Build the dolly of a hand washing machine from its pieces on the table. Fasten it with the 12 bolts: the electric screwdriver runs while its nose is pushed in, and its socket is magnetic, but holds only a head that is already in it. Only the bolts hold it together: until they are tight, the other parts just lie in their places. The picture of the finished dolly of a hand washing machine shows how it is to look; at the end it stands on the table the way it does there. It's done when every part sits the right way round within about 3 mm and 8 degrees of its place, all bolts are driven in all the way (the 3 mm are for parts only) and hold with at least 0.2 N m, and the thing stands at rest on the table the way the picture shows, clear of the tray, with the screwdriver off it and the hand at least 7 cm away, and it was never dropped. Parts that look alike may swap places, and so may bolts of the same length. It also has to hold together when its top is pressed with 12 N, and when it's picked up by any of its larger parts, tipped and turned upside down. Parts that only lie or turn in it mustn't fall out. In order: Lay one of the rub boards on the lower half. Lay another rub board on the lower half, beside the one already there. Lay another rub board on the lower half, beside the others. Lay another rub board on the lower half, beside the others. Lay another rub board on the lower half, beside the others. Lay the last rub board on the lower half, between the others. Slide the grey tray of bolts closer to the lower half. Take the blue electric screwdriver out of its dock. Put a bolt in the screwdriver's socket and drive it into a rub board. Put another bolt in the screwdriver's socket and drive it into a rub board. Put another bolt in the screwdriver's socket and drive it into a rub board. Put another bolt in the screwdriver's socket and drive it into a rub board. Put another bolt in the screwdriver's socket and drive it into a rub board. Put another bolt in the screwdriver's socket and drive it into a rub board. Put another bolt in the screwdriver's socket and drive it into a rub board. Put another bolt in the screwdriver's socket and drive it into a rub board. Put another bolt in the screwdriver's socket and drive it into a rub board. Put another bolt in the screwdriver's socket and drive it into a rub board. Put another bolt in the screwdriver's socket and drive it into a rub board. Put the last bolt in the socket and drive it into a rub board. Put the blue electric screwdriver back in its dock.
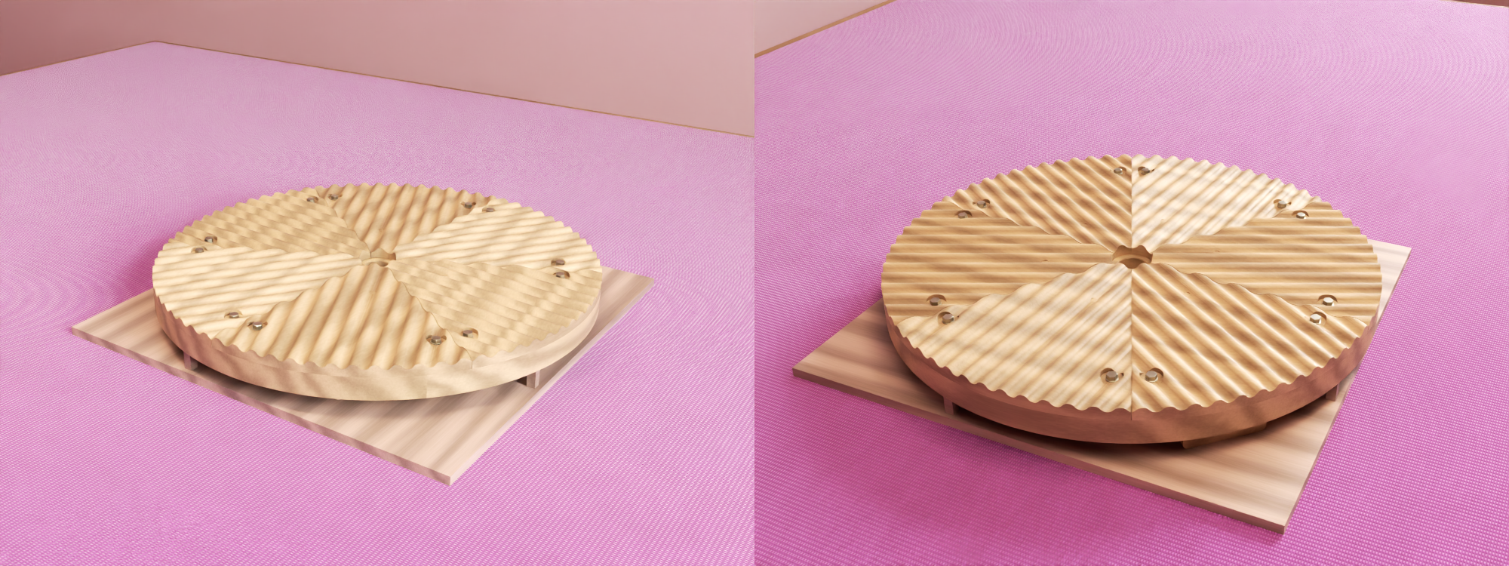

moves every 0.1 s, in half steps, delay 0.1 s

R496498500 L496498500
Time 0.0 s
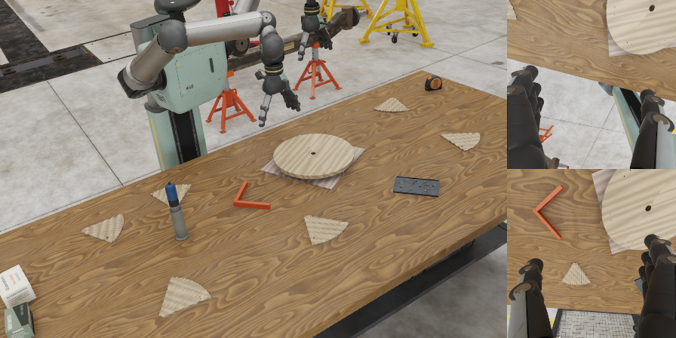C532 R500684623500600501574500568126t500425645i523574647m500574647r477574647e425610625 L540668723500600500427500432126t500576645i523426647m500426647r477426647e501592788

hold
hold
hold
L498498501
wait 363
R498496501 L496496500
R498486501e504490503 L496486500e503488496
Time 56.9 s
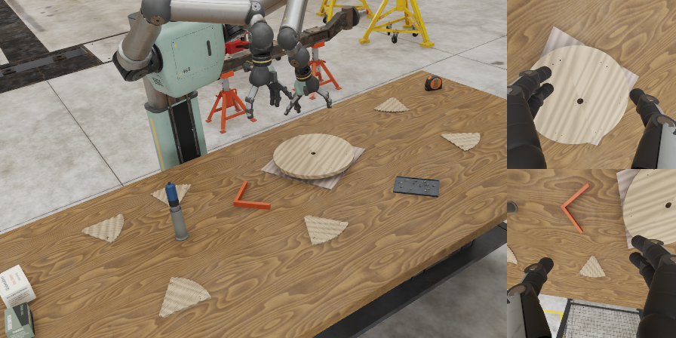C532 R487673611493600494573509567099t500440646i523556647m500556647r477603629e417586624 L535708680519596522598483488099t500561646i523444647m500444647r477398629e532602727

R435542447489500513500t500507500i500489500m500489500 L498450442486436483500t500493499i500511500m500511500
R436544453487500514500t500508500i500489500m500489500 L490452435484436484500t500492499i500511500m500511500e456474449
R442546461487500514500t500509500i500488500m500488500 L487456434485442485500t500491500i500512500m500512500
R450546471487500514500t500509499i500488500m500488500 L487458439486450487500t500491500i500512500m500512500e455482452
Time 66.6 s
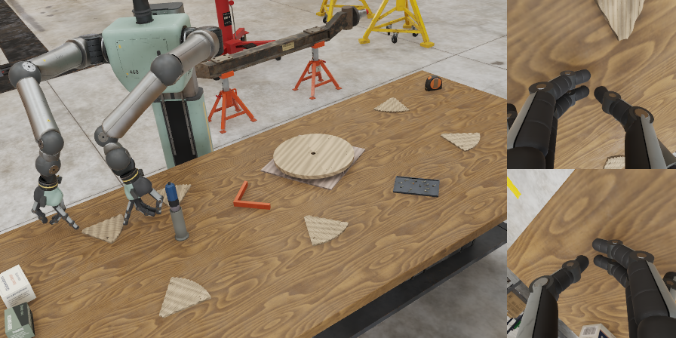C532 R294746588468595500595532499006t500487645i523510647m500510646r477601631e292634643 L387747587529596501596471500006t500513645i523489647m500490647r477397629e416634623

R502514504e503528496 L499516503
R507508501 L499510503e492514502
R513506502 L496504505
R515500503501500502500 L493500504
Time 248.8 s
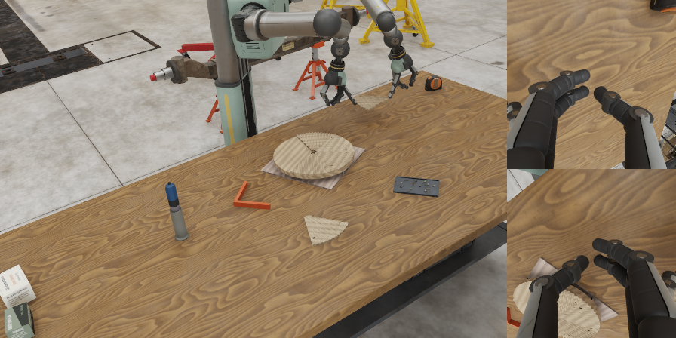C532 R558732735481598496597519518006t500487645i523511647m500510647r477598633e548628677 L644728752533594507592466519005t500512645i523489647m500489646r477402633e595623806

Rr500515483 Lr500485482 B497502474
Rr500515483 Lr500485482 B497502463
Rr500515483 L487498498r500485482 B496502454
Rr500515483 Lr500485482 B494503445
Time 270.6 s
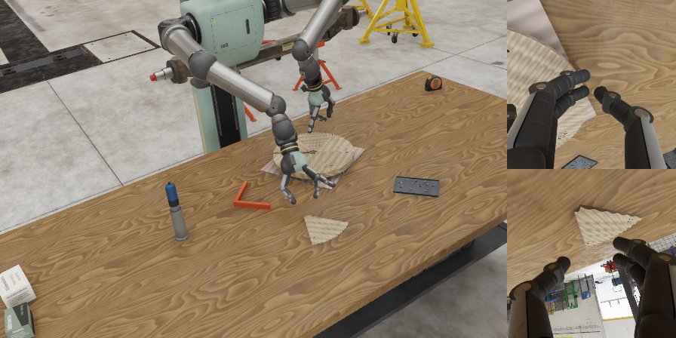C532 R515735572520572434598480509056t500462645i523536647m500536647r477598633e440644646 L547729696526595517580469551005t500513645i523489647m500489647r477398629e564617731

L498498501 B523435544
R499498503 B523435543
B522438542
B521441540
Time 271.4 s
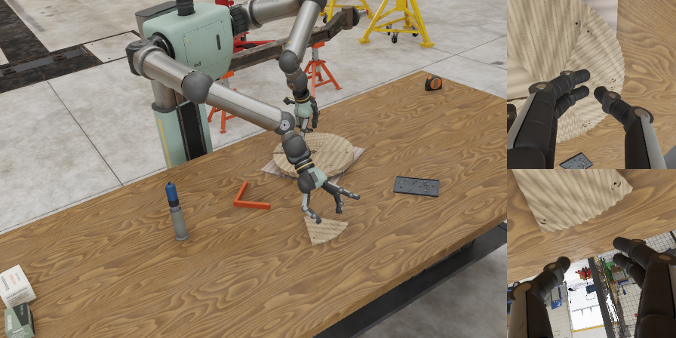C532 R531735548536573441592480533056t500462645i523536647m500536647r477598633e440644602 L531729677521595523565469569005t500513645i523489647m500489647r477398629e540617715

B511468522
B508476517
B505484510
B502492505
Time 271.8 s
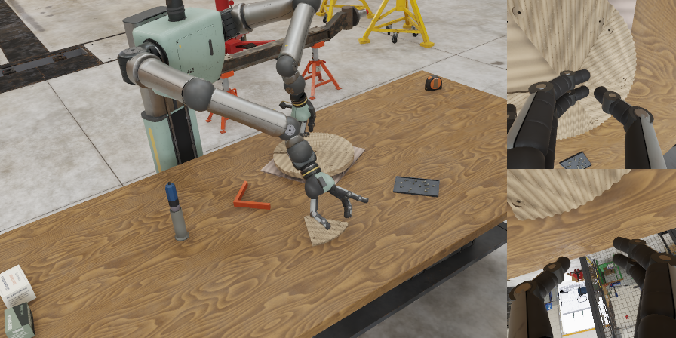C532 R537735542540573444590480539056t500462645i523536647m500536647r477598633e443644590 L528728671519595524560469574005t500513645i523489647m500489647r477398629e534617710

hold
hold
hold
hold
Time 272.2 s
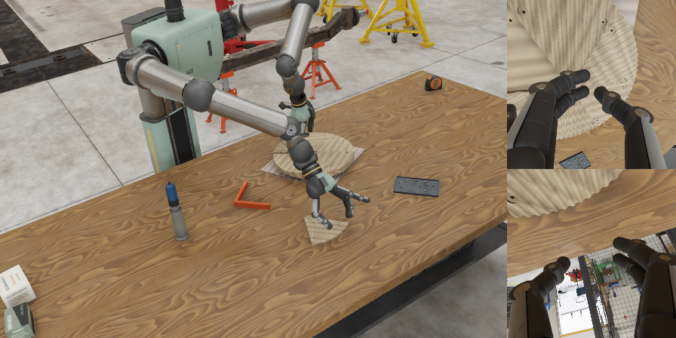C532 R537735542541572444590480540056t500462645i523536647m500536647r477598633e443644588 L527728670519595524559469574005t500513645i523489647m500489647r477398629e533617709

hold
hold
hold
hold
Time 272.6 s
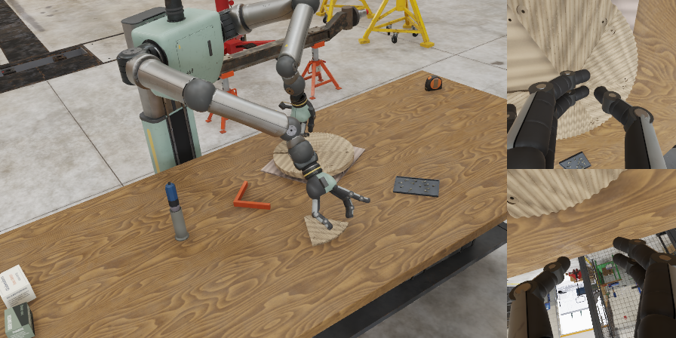C532 R537735542541572444590480540056t500462645i523536647m500536647r477598633e443644588 L527729670519595524559469574005t500513645i523489647m500489647r477398629e533617709

hold
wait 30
R496502502
R496514502
R498530501
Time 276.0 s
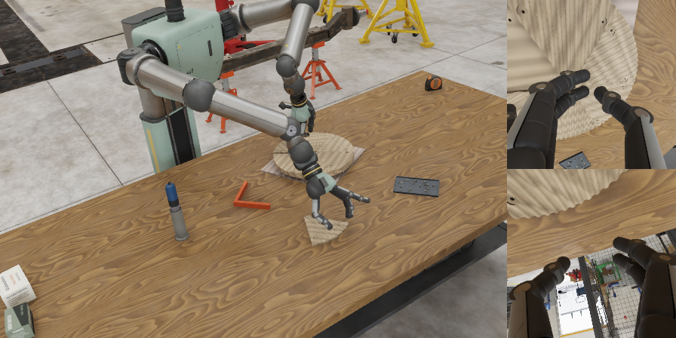C532 R537736542541572444590480540056t500462645i523536647m500536647r477598633e443644588 L527729670519595524559469574005t500513645i523489647m500489647r477398629e533617709

R499544503e507550512
R499548503
R496542502
R498528501
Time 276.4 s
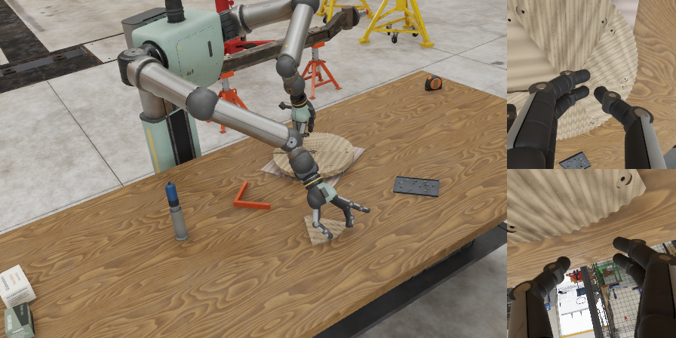C532 R538746542540573444590481540056t500462645i523536647m500536647r477598633e444652590 L527729670519595524559469574005t500513645i523489647m500489647r477398629e533617709

R499520503
R497514504
R496512502
R497510499
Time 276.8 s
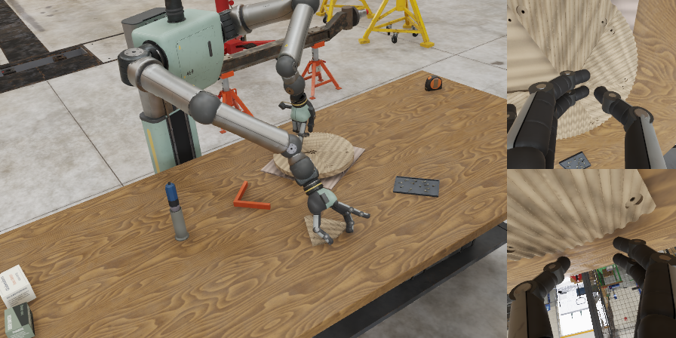C532 R538750542540572444590481540056t500462645i523536647m500536647r477598633e444656592 L527729670519595524559469574005t500513645i523489647m500489647r477398629e533617709

R498504501
hold
hold
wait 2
R493500508
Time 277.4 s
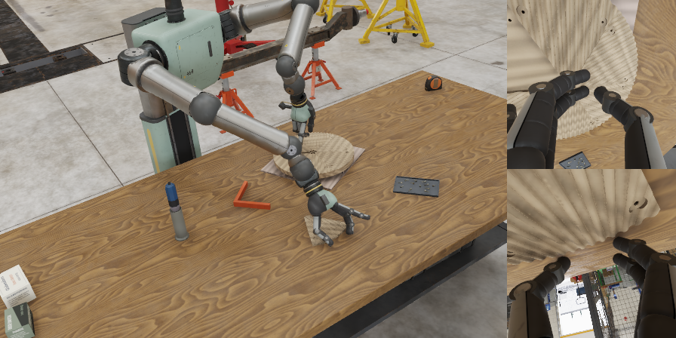C532 R538751542540572444590481540056t500463645i523536647m500536647r477598633e445658593 L527729670519595524559469574005t500513645i523489647m500489647r477398629e533617709

R486500517
R475500525504506503500
R464500531510512506500t500499500
R459500541514514508500
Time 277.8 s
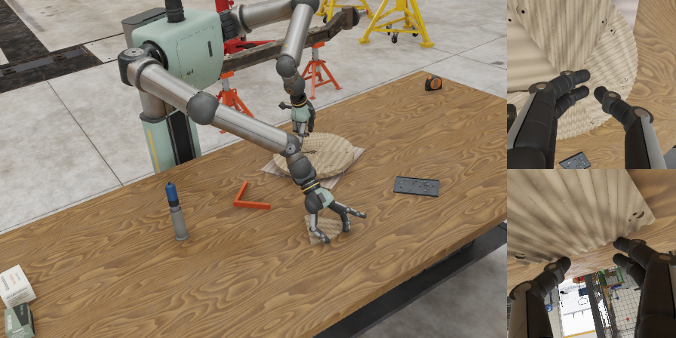C532 R534751546538574444591481537055t500463645i523536647m500536647r477598633e443656591 L527729670519595524559469574005t500513645i523489647m500489647r477398629e533617709

R453502551517518511500e499490498
R450502555520520512500t500498500
R448500560522522511500
R448500560522522511500t500497500
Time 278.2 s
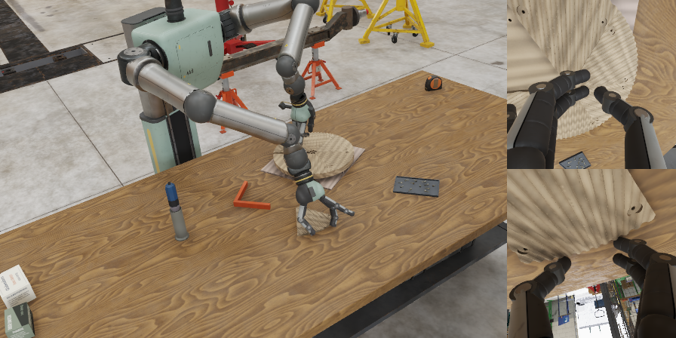C532 R524752556525583450596484523055t500463645i523536647m500536647r477598633e442653589 L527729670519595524559469574005t500513645i523489647m500489647r477398629e533617709

R453500560519520510500
R461500553518518508500
R469500547515516507500t500499500e506500506
R475500538513512507500
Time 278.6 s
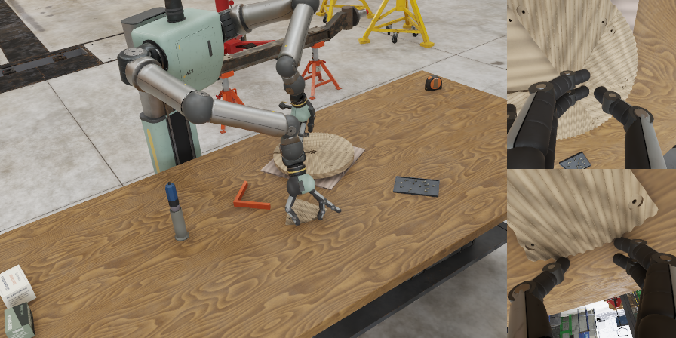C532 R515752568514590460599488507057t500462645i523537647m500536647r477598633e440653587 L527729670519595524559469574005t500513645i523489647m500489647r477398629e533617709

R483500527509508504500t500501500
R490490515i500498500 L494500497500496500500
R496476505m500498500 L488500491500492500500e491496484
R499462498501498502500t500504500i500496500m500495500 L481502485498488501500
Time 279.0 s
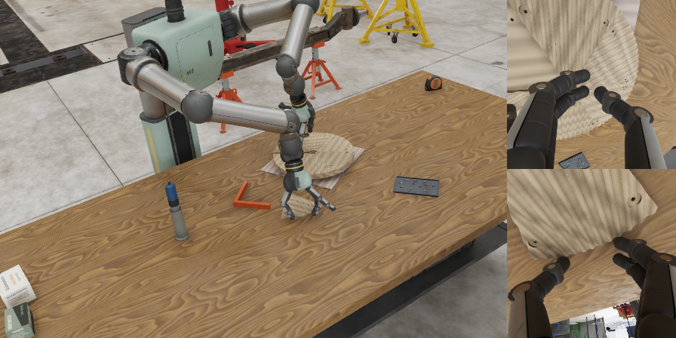C532 R512751573510593464600490501057t500462645i523536647m500536647r477598633e440653587 L527729670518595525558469576005t500513645i523489647m500489647r477398629e533617708

R498458496499494503500t500507500i500493500m500492500 L473504480498484501500
R499468489498482508500t500510500i500490500m500489500 L465506474498478501500
R498480480499466514500t500512500i500489500m500488500 L458506466498472501500e483516461
R499486473499452519500t500512500i500488500m500488500 L456508460498470501500e475504454
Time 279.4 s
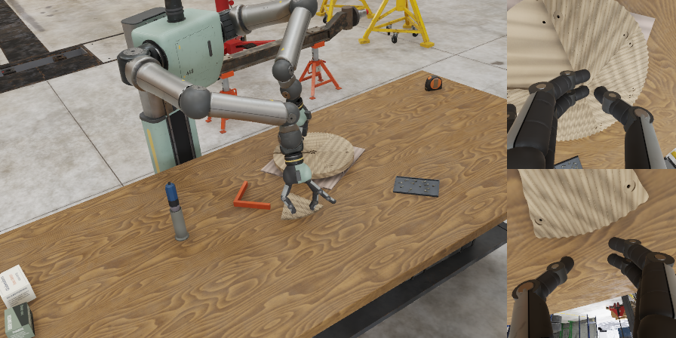C532 R513744571509593464599495511041t500469645i523528647m500527647r477598633e440648586 L521730664514596526547471583005t500513645i523489647m500489647r477398629e531619703

R499488469496440523500t500512500i500488500m500488500 L452508458498468501500e471504452
R498490467497436524500t500512500i500488500m500494499 L453508460498466501500
R500490466497434524500t500510500i500494500m500494499 L451508461500466500500
R500490466496434523500t500505500i500495500m500495500 L453508460500466500500e473520458
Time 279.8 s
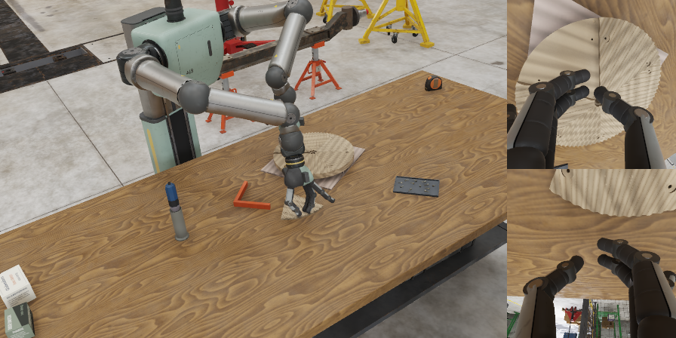C532 R513742564509594467584511553016t500482645i523515647m500515647r477598633e440644585 L510732655507596528525471593005t500513645i523489647m500489647r477398629e526621694

R499488464496432523500t500503499i500497499m500498499 L450508459500466500500e464508456
R499490464497434524500t500514494i500487495m500489496r500503498e514482513 L450506459501466502500
R500490466496434523500t500523488i500481491m500482491r500499501 L452506458503466501500e470522462
R501488468496432523500t500518491i500485494m500485494r500496503 L457508462503468501500
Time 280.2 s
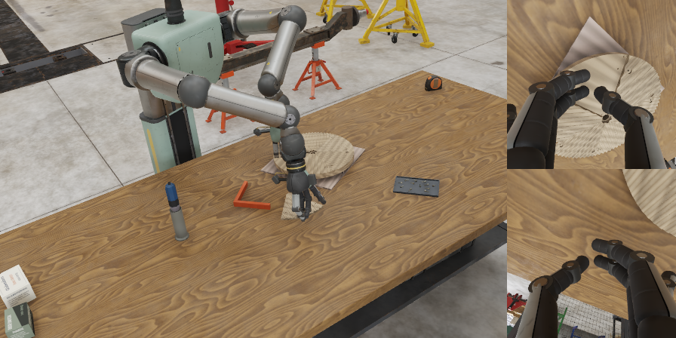C532 R513740556508595469544524586000t500491642i523506644m500508644r477599633e440639586 L499734646499595530500470595005t500513645i523489647m500489647r477398629e519624685

R501488468498432522500t500493504i500508504m500504503r500500499e512500509 L458508464502472499500
R498496471497438520500r500505495 L462510473502476499500
R498492471498444517500r500507494e509514509 L470506475502480499500
R498492480498458513500 L480506484500486500500
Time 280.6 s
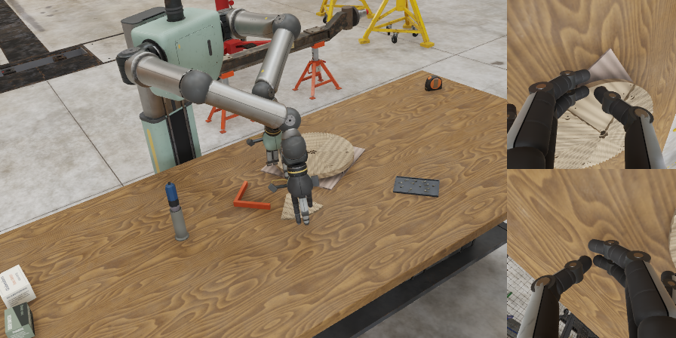C532 R513738548508596472494529596003t500490644i523508646m500510647r477599632e442637587 L491736638493595531481468593005t500513645i523489647m500489647r477398629e513629678

R498496488499470510500e508516507 L485502490500490500500
R501496497498484505500 L492500498
R500494500 L498498501500498500500
L501496502
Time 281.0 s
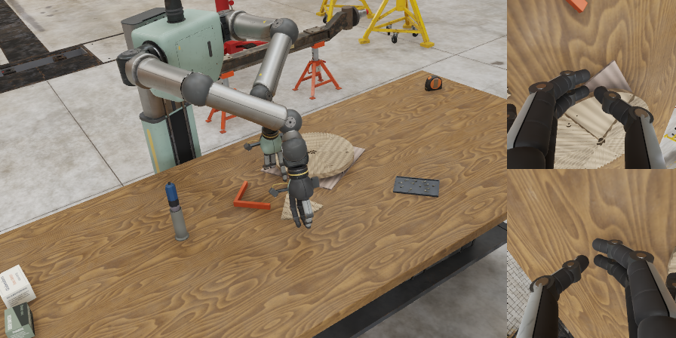C532 R514738546508596473475528592006t500487645i523510647m500511647r477603629e443639588 L488737635491595531475467591005t500513645i523489647m500489647r477398629e511632676

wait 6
R497498504
hold
hold
hold
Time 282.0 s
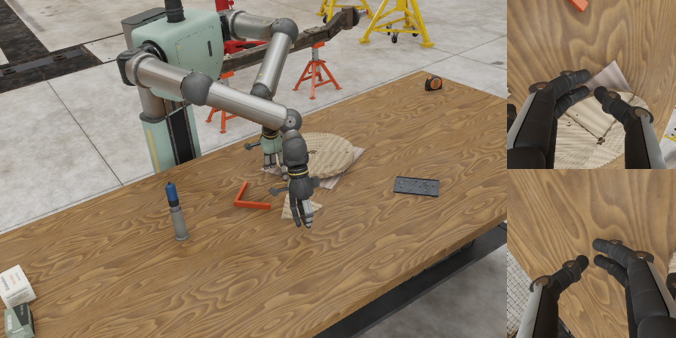C532 R513738545508596473475528593006t500487645i523510647m500511647r477603629e443639588 L488737635491595531475467591005t500513645i523489647m500489647r477398629e511632676

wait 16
R503508505500498500500 L498510501500498500500
R510524506500494500500 L496524500500496500500
R515534507500494500500 L496536500500494500500
R515536507497494499500 L497538499498494501500
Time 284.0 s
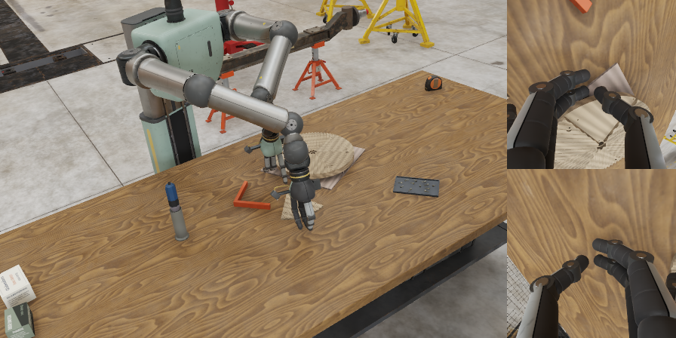C532 R515742546509596473473528592006t500487645i523510647m500511647r477603629e444641589 L488740635491594532473467590005t500513645i523489647m500489647r477398629e510634675

R510532506 L496532502498496501500
R503522505500498500500 L498522501
R498516505e509532516 L498518501500498500500
R497514506 L499516503
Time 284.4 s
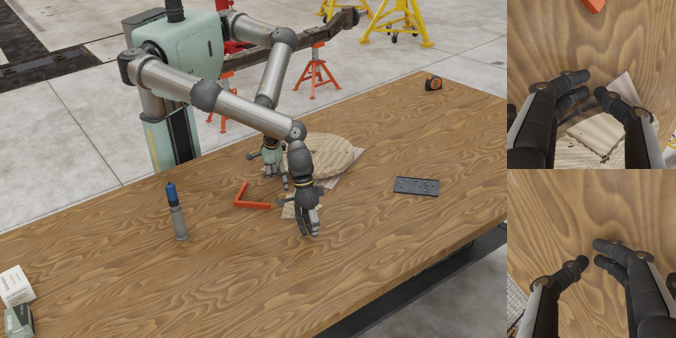C532 R517748546509596473470529591006t500487645i523511647m500511647r477603629e447647593 L488747634489595531470467590005t500513645i523489647m500489647r477398629e510639674

R495508507 L502510499
R496500509 L502502495
R493498513 L502498495
R493496513 L503498494
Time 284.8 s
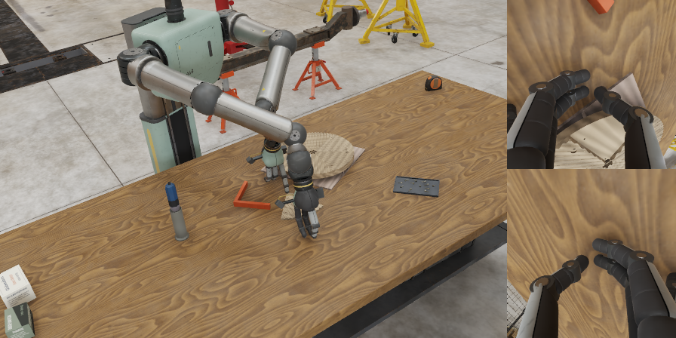C532 R517750548509596473470529591006t500487645i523511647m500511647r477603629e447649593 L488749633489594531470467590005t500513645i523489647m500489647r477398629e508641673

R493496513 L502498492r500501501
R493496513 L502496492r500501501
Rr500503497
R498498508500498500500r500505496 Lr500497498
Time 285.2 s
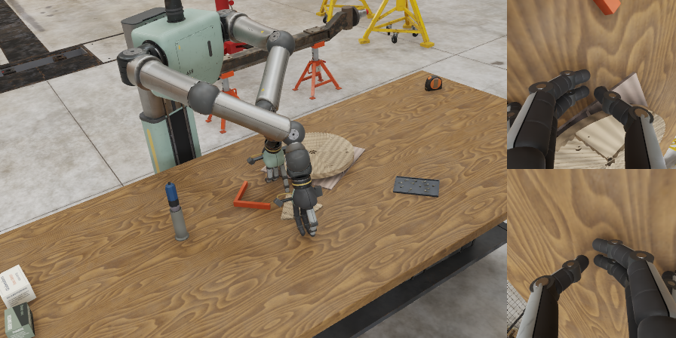C532 R516750549509596473471529591006t500487645i523511647m500511647r477598633e446648591 L489749632489595531470467590005t500513645i523489647m500489647r477403633e507641672

Rr500506495 Lr500496497
Lr500495496
Lr500493494
Lr500492493
Rr500507493 Lr500491492
R498496505r500508492 L500496500r500490491
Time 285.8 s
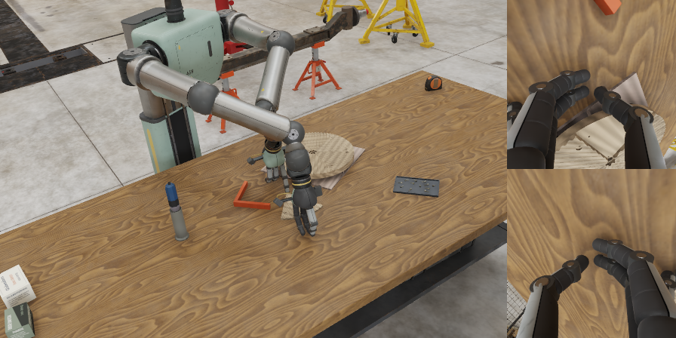C532 R516750549510596473470529591006t500487645i523511647m500511647r477597634e445648591 L489749632489595531470467590005t500513645i523489647m500489647r477403634e507641672

R498490505r500509491 L500490500r500490491
R498480505r500511490 L500480500r500490491e496482497
R498464505r500512489 L501466502r500489490
R498448508r500512488 L501448502r500489490
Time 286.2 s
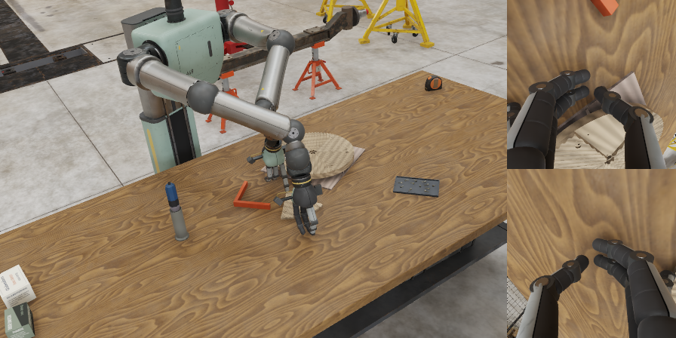C532 R516748549510596472470529591006t500487645i523511647m500511647r477597634e445646590 L488747632489594531470467589005t500513645i523489647m500489647r477401632e507640672

R496426509504500503500 L504424503497502499500r500488488
R489422517508506502500r500512488 L511414512497508499500r500487487e508426514
R472442531508516502500r500513487 L525434534499518498500r500488488
R457468542508526502500r500514485 L540460553499528498500
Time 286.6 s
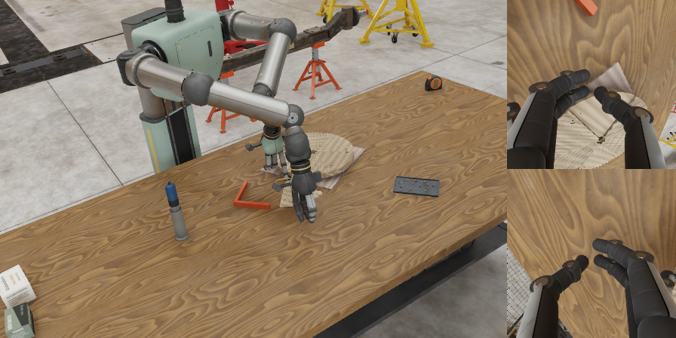C532 R516734550509596474472528592006t500487645i523511647m500511647r477597634e442637588 L489733633490594531472467590005t500513645i523489647m500489647r477401632e509629675

R451490547508530502500r500515485 L549484560498532501500r500487487e531464536
R451502552508532502500r500515484 L552492558498534501500r500486486
R452506558510532501500r500515484 L552496554498534501500r500486485
R451506561510532501500r500515484e481494485 L551496552497536499500r500485485
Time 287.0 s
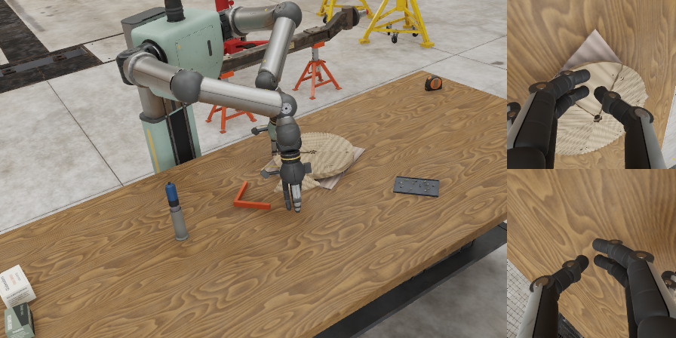C532 R506731558502597477493523597006t500487645i523511647m500511647r477599633e436634582 L499729646497594533492467594005t500513645i523489647m500489647r477401632e516619683

R451504565509532500500r500515483e483488489 L551496547497536499500e523482533
R453502569509532500500r500515483e485484493 L550496541497534499500
R454502571507532501500r500515483e490486494 L547498540498534501500r500483482
R458498573503532501500r500515482e496480500 L549494535496536502500r500484483e519482531
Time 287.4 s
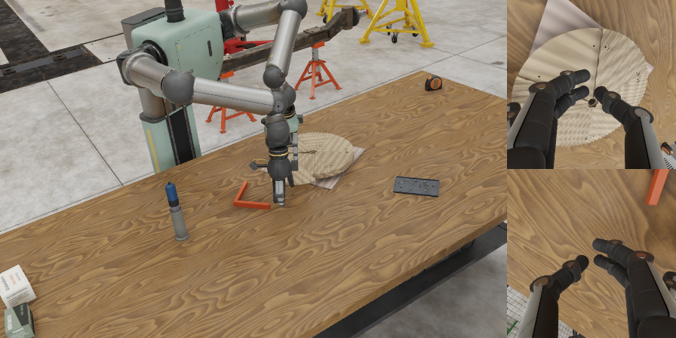C532 R495733570497598482518518597006t500487645i523511647m500511647r477600632e430631579 L511729657505594533515466593005t500513645i523489647m500489647r477402632e521615690

R460500577503532501500r500516482e502482504 L547496531496536500500r500483483
R461500583503530501500e506482506 L546498530496536500500r500483481
R464494584502532499500r500515482e508480510 L546494525496536500500r500483482
R463498586502532499500r500514483e510488510 L540498524498536501500r500481479e521500534
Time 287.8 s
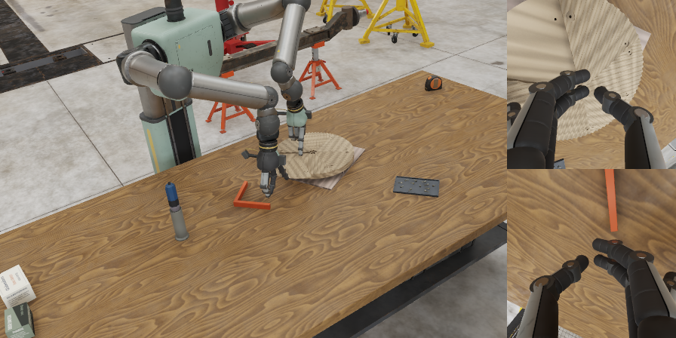C532 R486732584493598484542518589006t500487645i523511647m500511647r477601631e429627578 L522728665513594531538467586005t500513645i523489647m500489647r477402633e525611697

R465496590503532501500r500514483e517484514 L541496521498536501500r500481478e528510539
R469496590504532500500r500513484 L542496518496536502500
R473500592504530498500r500514483e520496516 L538500516496536502500r500481478e519502535
R475498591502530499500r500514483e530486525 L533496510496536502500r500482478
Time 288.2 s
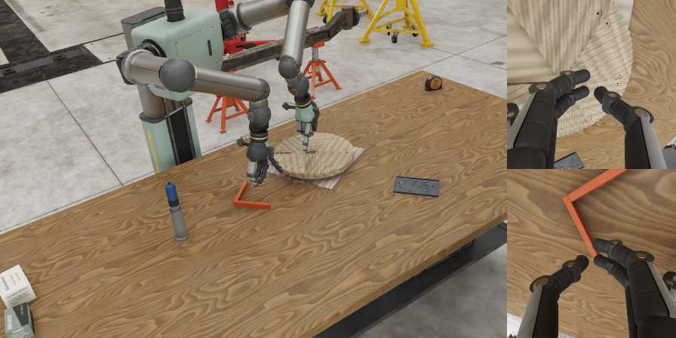C532 R477732601488598486563518576006t500487645i523511647m500511647r477600632e431624580 L533728671520594527558466574005t500513645i523489647m500489647r477399630e529611705

R477498595502532499500r500514483 L530496509496536502500r500483480e518504538
R480498597504532498500r500514483 L529496507496536502500r500482478e522510540
R484498600504532498500r500514483e538494532 L528498505496536502500
R486496596502530499500r500514483e540486540 L524498503496536502500e517510539
